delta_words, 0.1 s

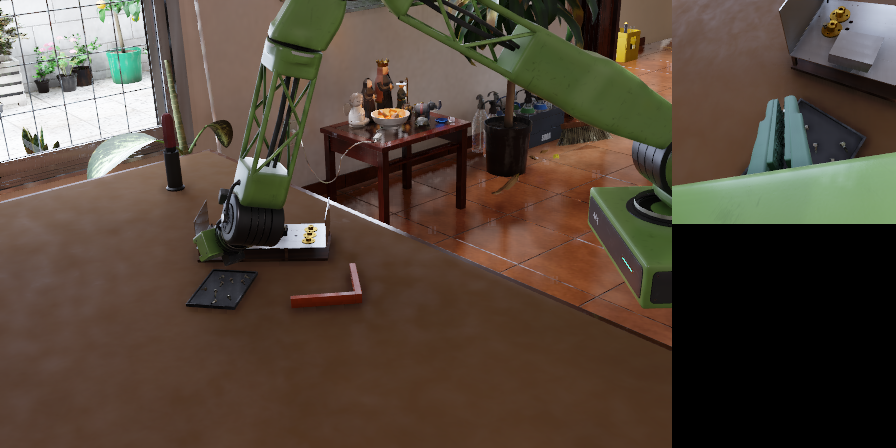R -280 669 1446, -47 56 68, 82 0 57, 5. Base. Camera 725, -2 39 92, 100 4 0

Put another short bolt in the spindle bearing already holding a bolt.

R right 1 up 32 away 16 tipnear 7 cw 3 tipright 5 close 5 B500500500
